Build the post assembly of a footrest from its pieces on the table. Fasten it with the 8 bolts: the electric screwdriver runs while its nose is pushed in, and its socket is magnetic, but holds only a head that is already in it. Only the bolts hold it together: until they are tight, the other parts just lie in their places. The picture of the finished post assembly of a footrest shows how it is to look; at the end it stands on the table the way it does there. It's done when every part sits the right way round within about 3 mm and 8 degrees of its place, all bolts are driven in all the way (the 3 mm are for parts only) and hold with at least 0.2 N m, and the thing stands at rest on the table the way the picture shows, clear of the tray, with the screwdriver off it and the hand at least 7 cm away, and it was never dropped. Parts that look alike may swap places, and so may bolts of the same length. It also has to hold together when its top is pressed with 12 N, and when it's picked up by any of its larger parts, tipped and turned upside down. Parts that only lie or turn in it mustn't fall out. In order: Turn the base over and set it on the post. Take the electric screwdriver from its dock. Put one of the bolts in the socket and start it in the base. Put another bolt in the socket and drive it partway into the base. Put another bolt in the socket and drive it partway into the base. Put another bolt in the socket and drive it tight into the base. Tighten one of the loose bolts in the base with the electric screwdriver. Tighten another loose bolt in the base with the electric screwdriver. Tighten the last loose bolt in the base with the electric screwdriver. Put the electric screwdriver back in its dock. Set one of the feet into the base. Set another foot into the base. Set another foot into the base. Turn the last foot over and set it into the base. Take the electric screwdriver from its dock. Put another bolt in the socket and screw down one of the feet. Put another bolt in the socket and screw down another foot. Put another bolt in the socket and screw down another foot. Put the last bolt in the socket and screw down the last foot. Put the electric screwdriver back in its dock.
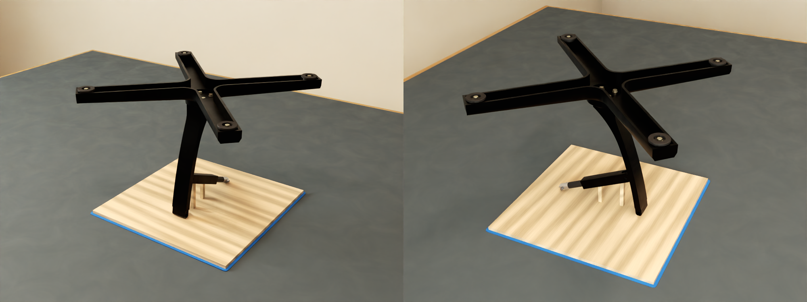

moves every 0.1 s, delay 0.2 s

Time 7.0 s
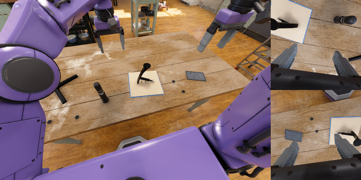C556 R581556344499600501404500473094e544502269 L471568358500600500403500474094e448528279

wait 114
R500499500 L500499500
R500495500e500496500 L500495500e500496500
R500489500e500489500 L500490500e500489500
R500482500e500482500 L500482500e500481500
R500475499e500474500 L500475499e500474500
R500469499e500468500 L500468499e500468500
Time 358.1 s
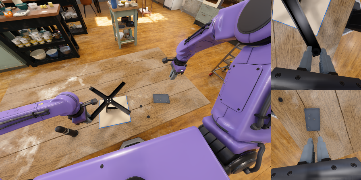C556 R563619358501600501491499600013e556511293 L430637290500600500536500407023e369556238

hold
L500500500
hold
hold
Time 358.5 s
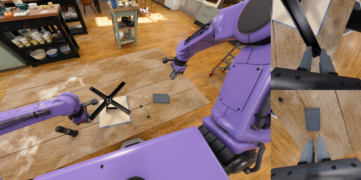C556 R563619358501600501491499600013e556511293 L430637290500600500536500407023e369556238

hold
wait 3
L500500499500500500515
L500500499500500500509
hold
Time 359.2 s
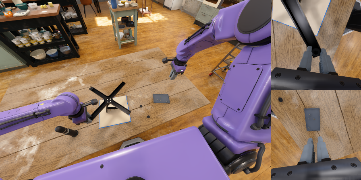C556 R563619358501600501491499600013e556511293 L430637290500600500536500407024e369556238

hold
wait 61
L500496500
L499490501
L500474501
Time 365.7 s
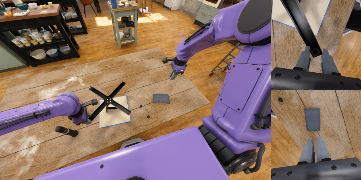C556 R563619358501600501491499600013e556511293 L430637290500600500536500407032e369556238

L500456501
L501446500
L501446499
L501455498
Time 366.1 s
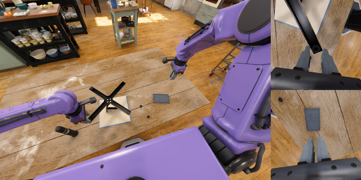C556 R563619358501600501491499600013e556511293 L430626290500600500536500407032e370552234

L501467499
L501480499
L500490500
hold
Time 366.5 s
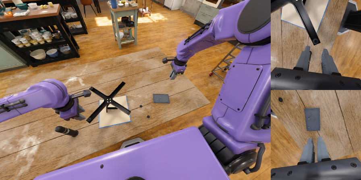C556 R563619358501600501491499600013e556511293 L431614290500600500536500407032e370548232

hold
hold
hold
hold
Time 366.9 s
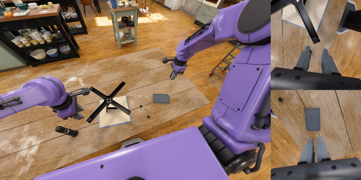C556 R563619358501600501491499600013e556511293 L431613290500600500536500407032e371548231

L500499500500499500500
L499499500500498500500
L498499500500495500500e498505499
L497499500500491500500
L495498501500486499500
L493498501501481499500e497508494
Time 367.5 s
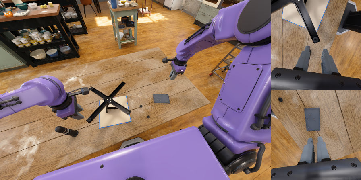C556 R563619358501600501491499600013e556511293 L430612290500600500542500409032e370548231

L491497501501477499500
L490497501501472499500e495512491
L488496501500468499500
L486496501500463499500e495515488
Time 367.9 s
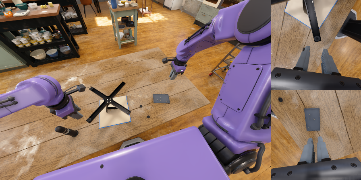C556 R563619358501600501491499600013e556511293 L427612290502600501564500424032e369551229

L483495501500460499500
L481496500500456499500e495518485
L480495499500452498500
L478496498500449498500e496519482
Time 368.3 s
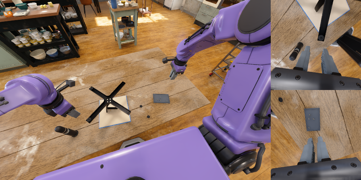C556 R563619358501600501491499600013e556510293 L422610290502600502588499453032e368555225

L476497497500446498500
L474497496499443498500
L472497495499441498500
L471498493499439498500
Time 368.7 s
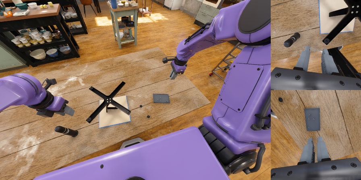C556 R563619358501600501491499600013e556510293 L414608289504600504598496519032e367561218

L470499492498438498500
L469500490498437498500
L469500489498436498500e503521477
L468501487498436498500
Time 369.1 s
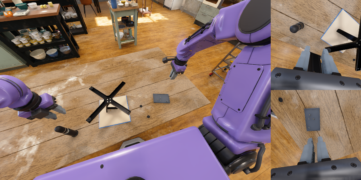C556 R563619358501600501491499600013e556510293 L404608286504600505564494577032e367568211

L468502485498436498500e505517476
L468503483497436498500
L469503482497437499500
L469503481497439499500
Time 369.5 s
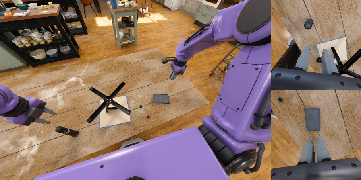C556 R563620358501600501491499600013e556511294 L395610282503600505507495600032e368576203

L471504481497441499500
L472504480497443499500
L474504479497446499500e509513480
L475504479497449500500
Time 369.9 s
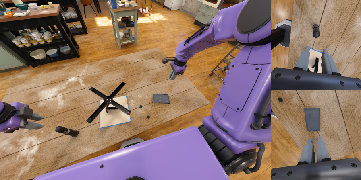C556 R563620358501600501491499600013e556511294 L386611276502600504444498582032e371580196

L478504480498453500500
L480504481498457500500e509510485
L482504482498461501500
L484504483498465500500e508509488
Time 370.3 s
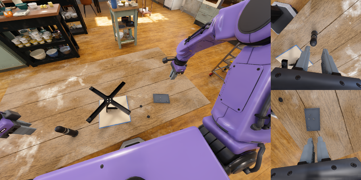C556 R563619358501600501491499600013e556510293 L378611269501600502407500536032e374583190

L486503485498469500500
L488502487498474500500
L491502490499480501500e505504493
L494502492499485501500
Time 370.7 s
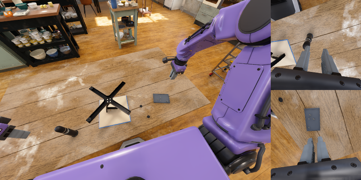C556 R563618358501600501491499600013e556510293 L373612265500600501400500503032e376585186

L496501495499490501500
hold
hold
hold
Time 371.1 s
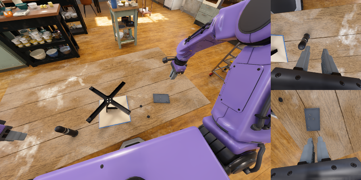C556 R563619358501600501491499600013e556510293 L372612263500600500400499492032e377585184

hold
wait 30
R500500500500500500505
R497505495500497500500 L500510500
R491513488500493500500 L500524500501500499500e507516496
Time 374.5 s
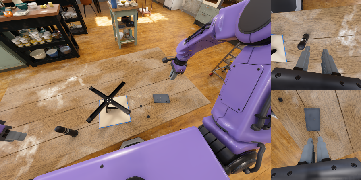C556 R563619358501600501490499600018e556510293 L372612263499600500400499492032e377585184

R483523479500488500500 L500527500
R475532471500484500506 L500520500
R471538466500480500500
R469541462500478500504
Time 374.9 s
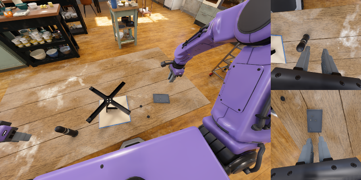C556 R558627351501600501477499597024e556511293 L372620263500600500400500492032e379590183

R470542460500478500500
R470542459500478500504
R469542458500478500500
R467542458500477501504
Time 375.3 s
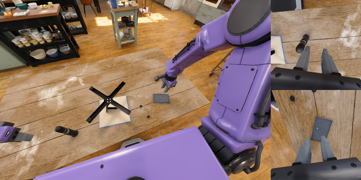C556 R548640339501600501454500589032e552512296 L372620263500600500400500492032e379590183

R467543458500477501500
R469543458500478501504
R470543459500478500500
R471542459500478500500
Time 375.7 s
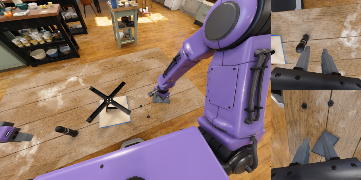C556 R538652327501600501436499577040e545518302 L372620263500600500400500492032e379590183

R474543463500480501500
R478545469500483501500
R484544479500488501500
R491541488500493501505
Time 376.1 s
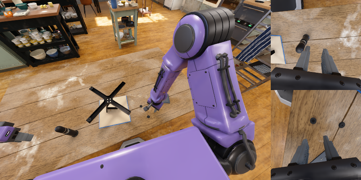C556 R529668314500600501419500559040e534529308 L372620263500600500400500492032e380590183

R496532494
R499523497500499500497
R500514499
R500507499
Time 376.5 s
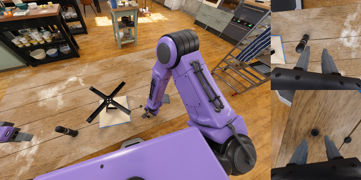C556 R527678312500600501417499555042e528540312 L372620263500600500400500492032e379590183

hold
hold
hold
hold
hold
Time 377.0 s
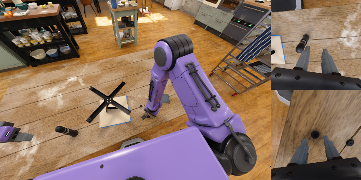C556 R527680312500600501417499555042e527541313 L372620263500600500400500492032e379590183

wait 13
R500501499
R499502498
R498504497
R497505497
R497506497
R497506497
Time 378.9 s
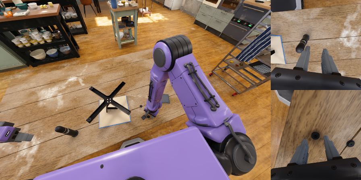C556 R527681311500600501417499555042e527543313 L372620263500600500400500492032e379590183

R497506497
R498506496
R498506497
R499507499
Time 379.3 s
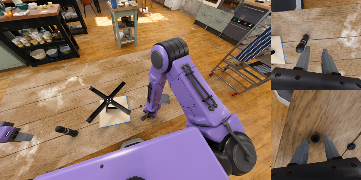C556 R526683310500600501417499555042e525545313 L372620263500600500400500492032e379590183

R499507500
R500507501
R500506500
R500505500
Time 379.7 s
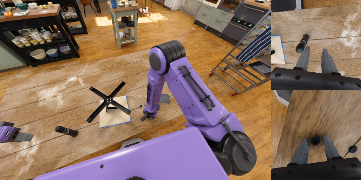C556 R526685310500600501417499555042e524547314 L372620263500600500400500492032e379590183

R500504500
R501504500
R501504500
R501505500
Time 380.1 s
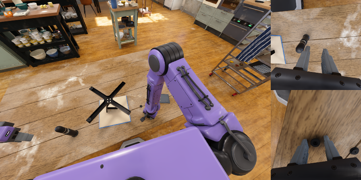C556 R526686310500600501417500555042e524548314 L372620263500600500400500492032e379590183

R500500500
hold
hold
hold
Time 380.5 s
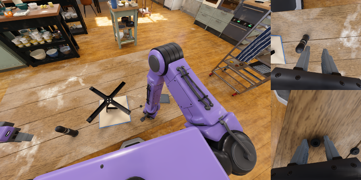C556 R526686309500600501417500555042e524548314 L372620263500600500400500492032e379590183

hold
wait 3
R501499500500500500492
R501497499
R501496499
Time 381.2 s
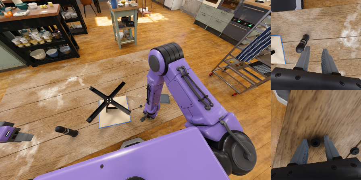C556 R526686309500600501417499555034e524548314 L372620263500600500400500492032e379590183

R500497499500500500497
hold
hold
R500500500500500500469
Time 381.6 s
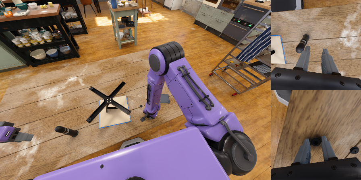C556 R526685309500600501417499555031e524547314 L372620263500600500400500492032e379590183

hold
hold
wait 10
R501492500
R501480501
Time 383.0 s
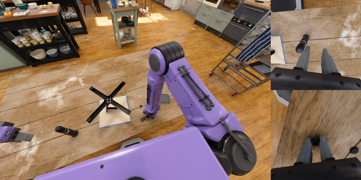C556 R526685309500600501417500555023e524547314 L372620263500600500400500492032e379590183

R496465507
R489454515
R480450525
R472452533
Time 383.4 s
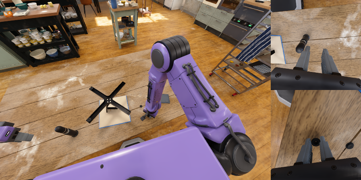C556 R525676311500600502417499555023e526538310 L372620263500600500400500492032e379590183

R467456540
R464458543
R464459544
R465459543
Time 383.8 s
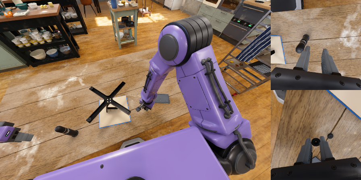C556 R514660324500600501417500555023e527527302 L372620263500600500400500492032e379590183

R465459543
R464458542
R464458542500499500500
R463458543e500501501
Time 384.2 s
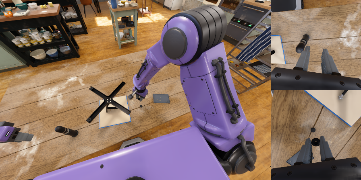C556 R504649336500600501417500555023e527523298 L372620263500600500400500492032e379590183

R463458544
R464459544e503508511
R464459544
R463461545
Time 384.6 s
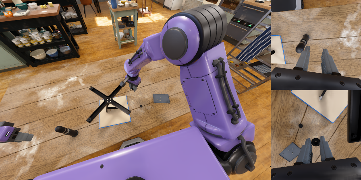C556 R490633352500600501416500554023e527524299 L372620263500600500400500492032e379590183

R466475540
R473497530
R483514519e493526516
R492519510
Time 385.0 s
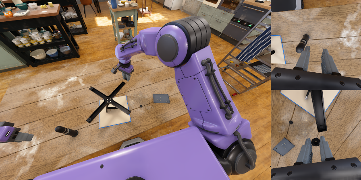C556 R480627364501600501416500554023e524530304 L372620263500600500400500492032e380590183

R497515504
R500508501
hold
hold
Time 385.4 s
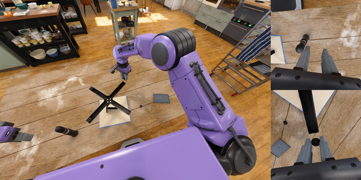C556 R479631366500600501416500554023e523535307 L372620263500600500400500492032e379590183

R500501500
hold
hold
hold
hold
